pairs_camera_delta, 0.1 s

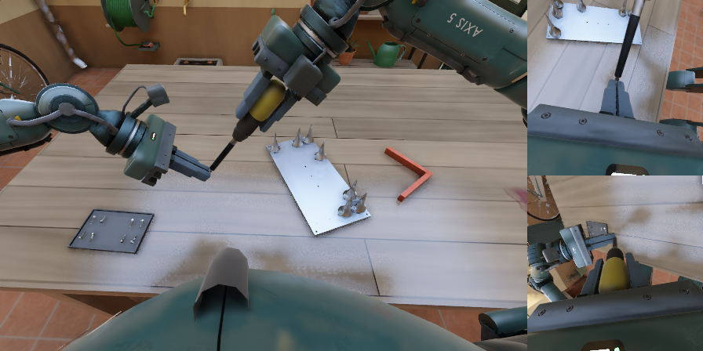R -14 -91 357, -60 58 55, 79 32 53, 35. L -115 -5 435, 70 40 59, 13 74 -66, 2. Base. Camera 469, 0 -66 -75

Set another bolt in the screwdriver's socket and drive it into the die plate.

R: position x=+0 y=+0 z=-1 rotation rx=+0.0 ry=-0.1 rz=+0.1 grip=-34 | L: position x=+3 y=-3 z=-3 rotation rx=+0.4 ry=+0.2 rz=-0.2 grip=-2 | base forward=+0 left=+0 turn_left=+0.0
